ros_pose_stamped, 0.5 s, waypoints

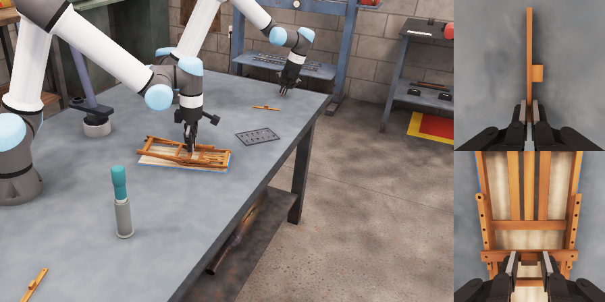R 423 1 64, 0 -1 -100, 33 -94 1, 27. L 501 716 29, -24 -10 -96, 90 36 -26, 4. Camera 1077 -1068 772, -38 78 -51, 89 45 3
right_pose: {position: {x: 0.4234, y: 0.0008, z: 0.0644}, orientation: {x: 0.986, y: 0.169, z: -0.003, w: 0.004}}
right_gripper: {position: 0.0271}
left_pose: {position: {x: 0.5007, y: 0.7162, z: 0.0293}, orientation: {x: -0.556, y: -0.821, z: 0.110, w: 0.074}}
left_gripper: {position: 0.0043}

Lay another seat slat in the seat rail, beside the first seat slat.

right_pose: {position: {x: 0.4231, y: 0.0017, z: 0.0770}, orientation: {x: 0.986, y: 0.169, z: -0.002, w: 0.004}}
right_gripper: {position: 0.0278}
left_pose: {position: {x: 0.5001, y: 0.7134, z: 0.0453}, orientation: {x: -0.563, y: -0.815, z: 0.113, w: 0.075}}
left_gripper: {position: 0.0000}
